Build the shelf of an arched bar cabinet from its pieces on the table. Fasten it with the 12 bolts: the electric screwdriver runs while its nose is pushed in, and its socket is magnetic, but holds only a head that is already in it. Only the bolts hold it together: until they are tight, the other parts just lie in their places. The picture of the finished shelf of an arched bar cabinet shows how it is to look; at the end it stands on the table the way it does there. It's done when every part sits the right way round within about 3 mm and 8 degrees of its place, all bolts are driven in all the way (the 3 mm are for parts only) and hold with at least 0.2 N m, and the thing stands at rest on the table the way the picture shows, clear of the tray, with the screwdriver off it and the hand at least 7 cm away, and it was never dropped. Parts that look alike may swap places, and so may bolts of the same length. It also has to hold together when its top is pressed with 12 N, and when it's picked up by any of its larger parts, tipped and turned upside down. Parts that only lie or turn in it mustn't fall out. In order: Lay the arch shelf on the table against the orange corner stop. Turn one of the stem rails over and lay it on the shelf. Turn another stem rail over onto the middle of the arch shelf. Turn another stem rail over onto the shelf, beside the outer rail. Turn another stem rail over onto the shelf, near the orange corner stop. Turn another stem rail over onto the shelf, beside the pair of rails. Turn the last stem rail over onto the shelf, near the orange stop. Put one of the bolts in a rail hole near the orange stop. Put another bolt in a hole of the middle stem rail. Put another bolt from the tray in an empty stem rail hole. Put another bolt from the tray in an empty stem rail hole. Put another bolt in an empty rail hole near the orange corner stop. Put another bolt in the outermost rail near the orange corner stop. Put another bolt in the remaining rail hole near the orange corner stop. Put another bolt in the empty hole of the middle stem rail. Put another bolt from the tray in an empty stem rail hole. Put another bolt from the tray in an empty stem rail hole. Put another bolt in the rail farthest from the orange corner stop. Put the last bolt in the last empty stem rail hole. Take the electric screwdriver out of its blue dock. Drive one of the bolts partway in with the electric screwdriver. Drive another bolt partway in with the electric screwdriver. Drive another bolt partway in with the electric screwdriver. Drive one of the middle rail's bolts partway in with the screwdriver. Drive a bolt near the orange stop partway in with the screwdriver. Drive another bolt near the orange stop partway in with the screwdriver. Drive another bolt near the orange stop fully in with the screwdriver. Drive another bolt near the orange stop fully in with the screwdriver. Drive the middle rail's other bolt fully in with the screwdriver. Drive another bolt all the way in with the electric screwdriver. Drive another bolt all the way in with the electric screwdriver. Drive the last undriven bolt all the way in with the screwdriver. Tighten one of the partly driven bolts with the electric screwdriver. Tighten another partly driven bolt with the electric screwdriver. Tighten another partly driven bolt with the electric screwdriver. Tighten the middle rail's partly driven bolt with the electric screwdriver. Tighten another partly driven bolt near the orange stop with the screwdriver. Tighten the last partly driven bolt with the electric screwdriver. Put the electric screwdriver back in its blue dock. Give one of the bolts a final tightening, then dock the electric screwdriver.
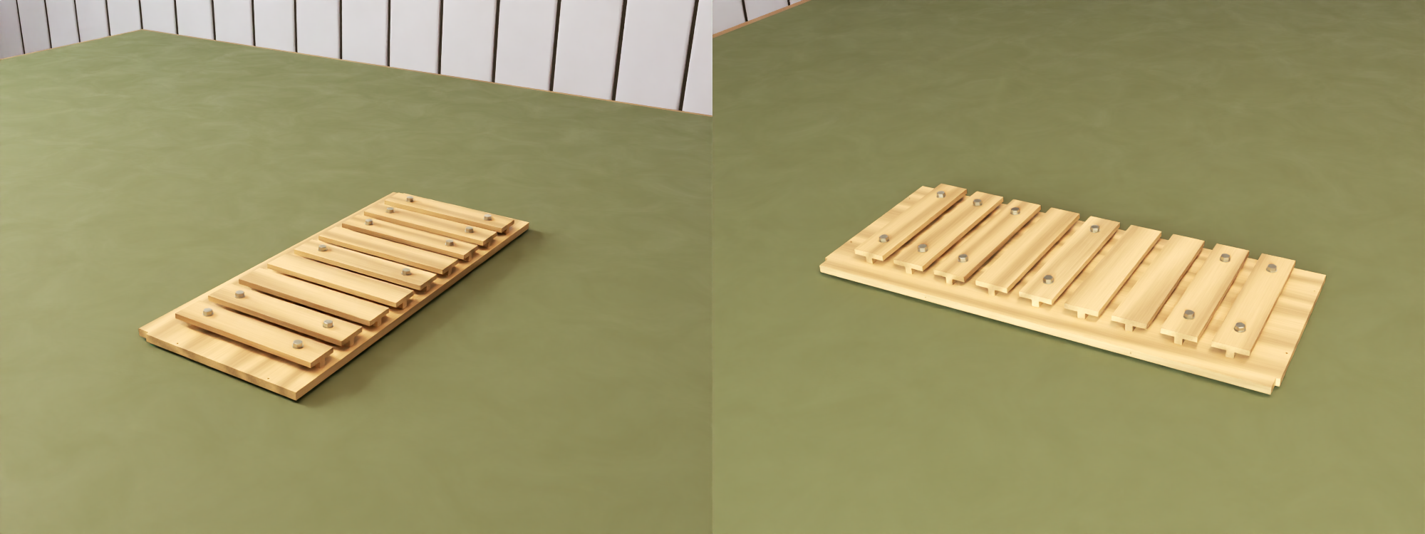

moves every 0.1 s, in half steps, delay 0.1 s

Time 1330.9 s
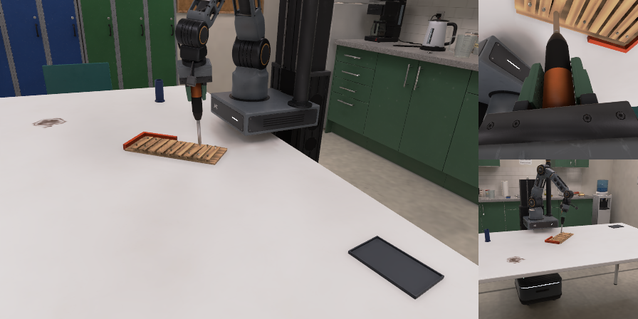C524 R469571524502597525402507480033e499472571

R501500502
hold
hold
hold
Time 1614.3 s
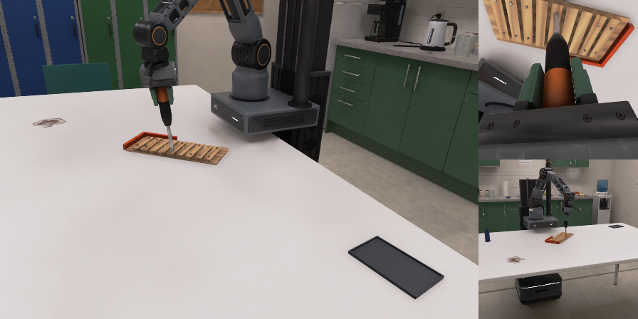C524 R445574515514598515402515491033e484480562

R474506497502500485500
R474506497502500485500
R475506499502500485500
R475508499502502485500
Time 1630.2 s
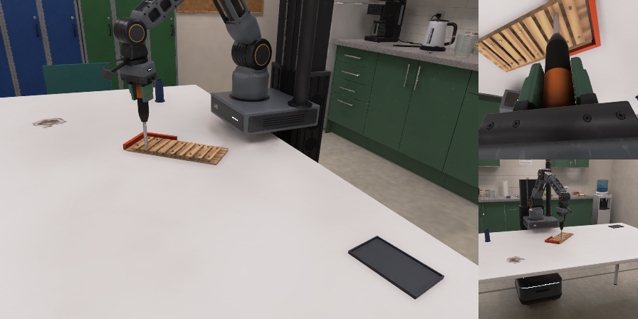C524 R428573521507599512412500548033e479481565

hold
R500508500
R501508502
hold
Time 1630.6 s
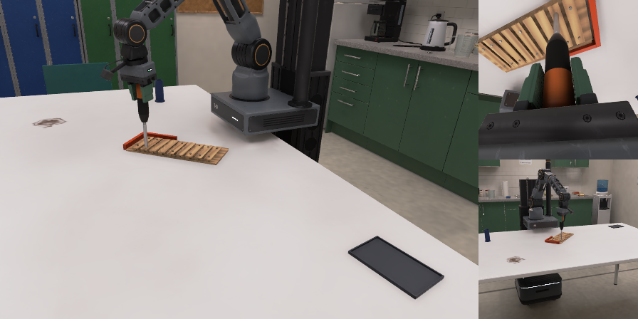C524 R428573521507599513412500548033e479481564

R500510500
R500510500
hold
R501510502
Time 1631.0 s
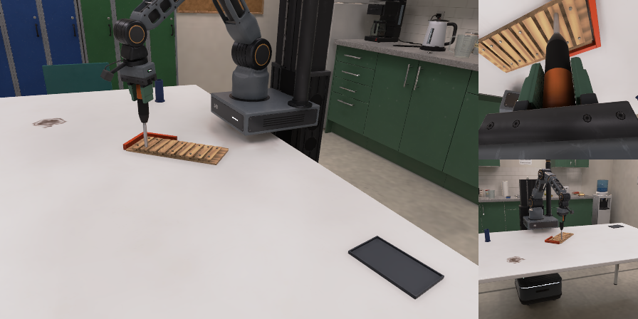C524 R428574521507599513412500548033e478482564

hold
hold
R500510500
hold
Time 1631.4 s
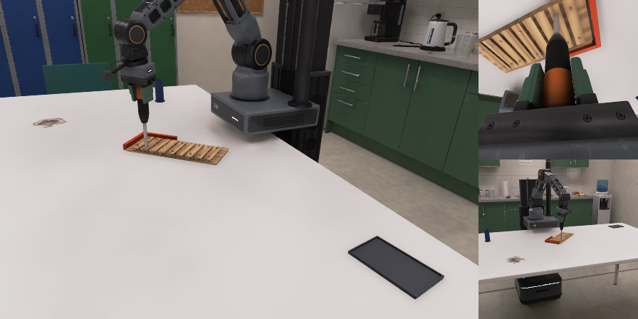C524 R428574521507599513412500548033e478482564

hold
R501510502
hold
hold
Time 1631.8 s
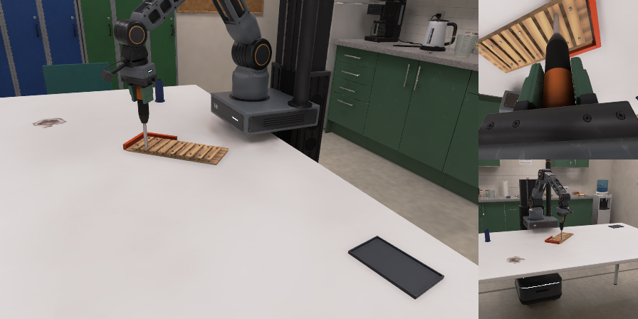C524 R428574521507599512412500548033e478482564

hold
hold
hold
hold
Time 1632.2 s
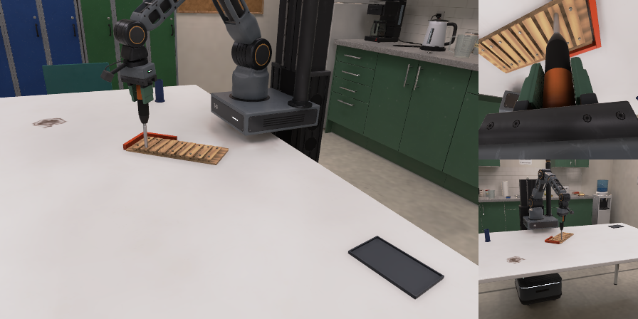C524 R428574521507599512412500548033e478482564

hold
hold
hold
hold
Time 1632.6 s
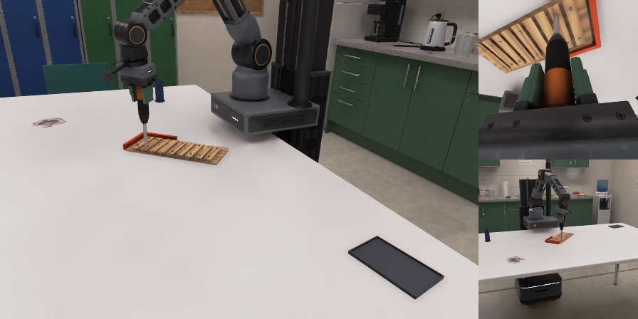C524 R428574521507599512412500548033e478482564

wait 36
R501506502
R501504502
R501502502
R500500500
R500498500
